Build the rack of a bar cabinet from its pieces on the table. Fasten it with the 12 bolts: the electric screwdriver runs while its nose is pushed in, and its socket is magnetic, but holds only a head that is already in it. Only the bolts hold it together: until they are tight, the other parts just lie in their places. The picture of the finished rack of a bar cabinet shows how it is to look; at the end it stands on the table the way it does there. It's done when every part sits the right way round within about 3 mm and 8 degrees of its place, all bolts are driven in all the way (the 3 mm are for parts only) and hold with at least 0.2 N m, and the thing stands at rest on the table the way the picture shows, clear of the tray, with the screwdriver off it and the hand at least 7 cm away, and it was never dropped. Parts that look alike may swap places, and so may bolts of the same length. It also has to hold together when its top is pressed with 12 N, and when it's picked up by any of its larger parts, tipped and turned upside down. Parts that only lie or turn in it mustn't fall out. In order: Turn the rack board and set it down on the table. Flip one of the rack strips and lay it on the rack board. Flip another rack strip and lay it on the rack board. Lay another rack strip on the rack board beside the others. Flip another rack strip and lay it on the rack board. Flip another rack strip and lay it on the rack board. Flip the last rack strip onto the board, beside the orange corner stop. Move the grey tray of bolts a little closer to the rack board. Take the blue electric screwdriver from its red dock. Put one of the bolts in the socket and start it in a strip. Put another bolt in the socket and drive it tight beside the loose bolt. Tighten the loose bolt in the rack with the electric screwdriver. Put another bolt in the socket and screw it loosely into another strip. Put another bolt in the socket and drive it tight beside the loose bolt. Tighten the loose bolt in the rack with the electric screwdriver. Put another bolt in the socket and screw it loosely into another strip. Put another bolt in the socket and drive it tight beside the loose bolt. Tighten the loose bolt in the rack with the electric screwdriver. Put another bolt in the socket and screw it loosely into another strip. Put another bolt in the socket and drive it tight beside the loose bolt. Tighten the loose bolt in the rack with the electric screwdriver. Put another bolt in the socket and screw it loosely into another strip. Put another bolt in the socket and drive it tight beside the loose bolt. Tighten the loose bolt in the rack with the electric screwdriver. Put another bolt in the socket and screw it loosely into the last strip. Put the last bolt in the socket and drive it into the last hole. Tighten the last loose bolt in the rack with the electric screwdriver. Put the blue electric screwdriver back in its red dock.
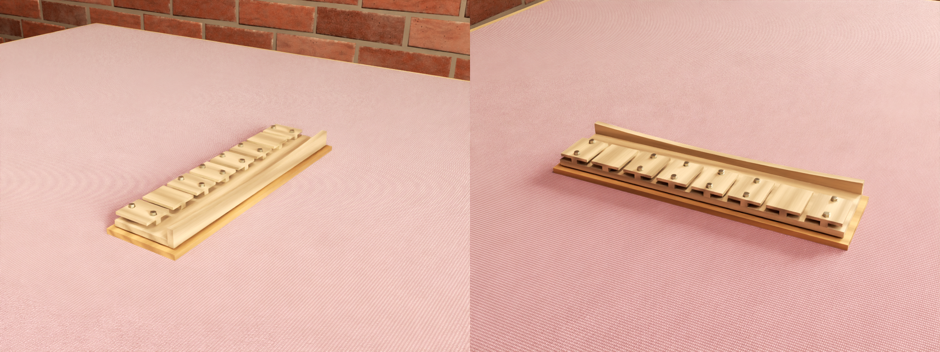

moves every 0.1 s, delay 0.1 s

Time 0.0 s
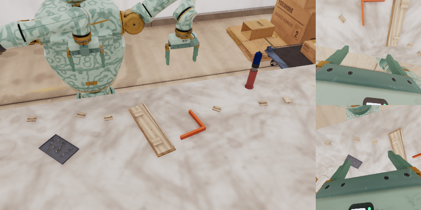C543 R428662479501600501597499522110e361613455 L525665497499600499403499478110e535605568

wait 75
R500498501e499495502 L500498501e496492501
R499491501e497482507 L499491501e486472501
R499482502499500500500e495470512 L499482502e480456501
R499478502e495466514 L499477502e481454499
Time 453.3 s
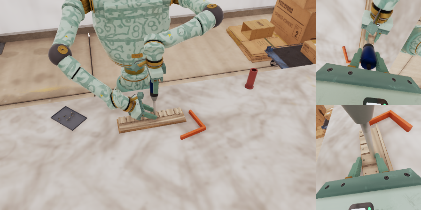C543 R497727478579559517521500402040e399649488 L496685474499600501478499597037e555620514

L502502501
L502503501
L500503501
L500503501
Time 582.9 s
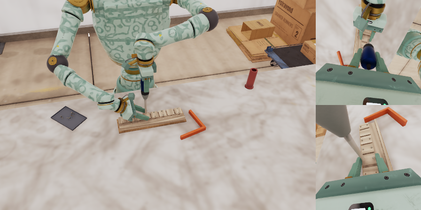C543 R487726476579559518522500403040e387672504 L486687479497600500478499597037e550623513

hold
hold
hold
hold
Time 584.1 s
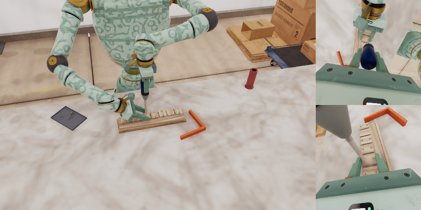C543 R487726476579559518522500403040e387672504 L486688479497600501477499597037e550623513

hold
L500504500
hold
hold
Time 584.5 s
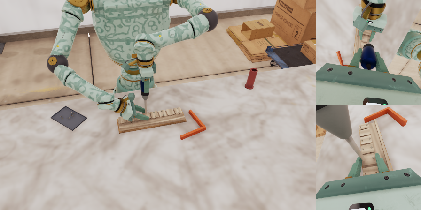C543 R487726476579559518522499402040e387672504 L486688479497600501477499597037e550623513

hold
hold
hold
hold
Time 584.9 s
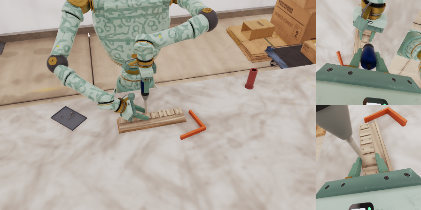C543 R487726476579559518522500403040e387672504 L486688479497600501477499597037e550623513

hold
L500504501
hold
hold
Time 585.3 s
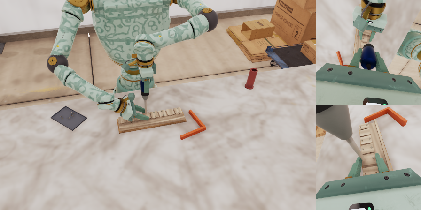C543 R487726476579559518522500403040e387672504 L486688479497600500477499597037e550623513

hold
hold
hold
L501504500
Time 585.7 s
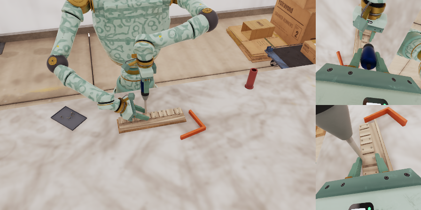C543 R487726476579559518522500403040e387672504 L486688479497600500477499597037e550623513

hold
hold
hold
hold
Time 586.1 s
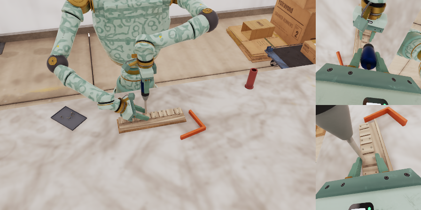C543 R487726476579559518522499402040e387672504 L486689479497600501477499597037e550624513

hold
hold
hold
Le499498500
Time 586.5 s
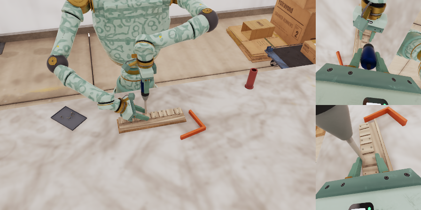C543 R487726476579559518522499402040e387672504 L486689479497600501477499597037e550624513

hold
hold
R500499501
hold
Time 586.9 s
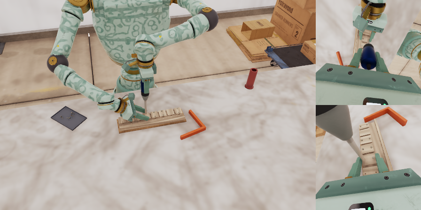C543 R487726476579559518522499403040e387672504 L486689479497600501477499597037e550623513

hold
L500502501
L500498501
L500494500
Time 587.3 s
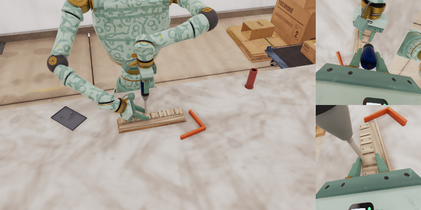C543 R487726476579559517522499402040e387672504 L486688479497600501477499597037e550623513

L501492499
L501490497
L502492492
L503496487
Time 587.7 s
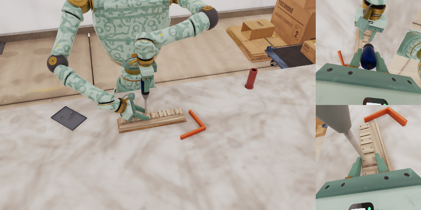C543 R487726476579559518522499402040e387672504 L487686478497600500478499597037e550621513

R500500500 L504499486
L503500489
L501499494
R500499500
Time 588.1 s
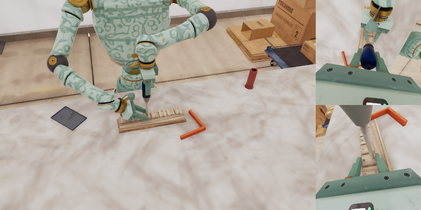C543 R487726476579559518522500403040e387672504 L488686472497600501478499597037e549622512

hold
hold
hold
hold
